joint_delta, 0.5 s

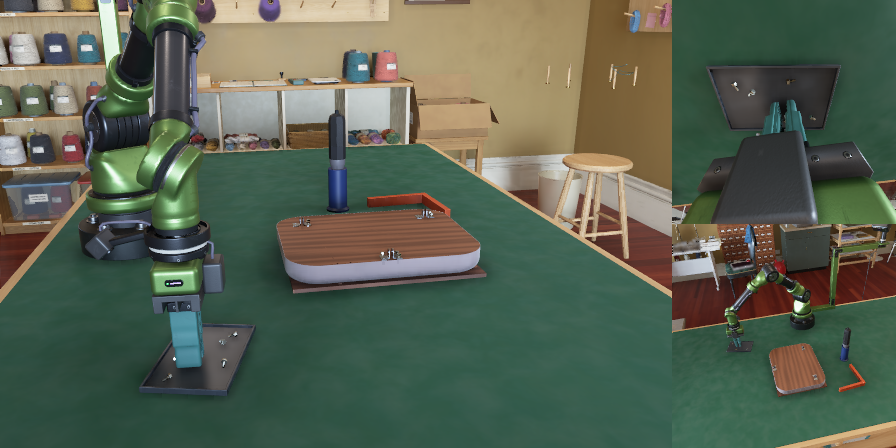R joints 55 43 -26 96 9 54 -102, 130 -436 15, 0 0 -100, -7 -100 0, 10. Camera 200 -1078 375, 15 94 -32, 99 -16 -1

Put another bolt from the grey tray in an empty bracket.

R500503501500502497501491
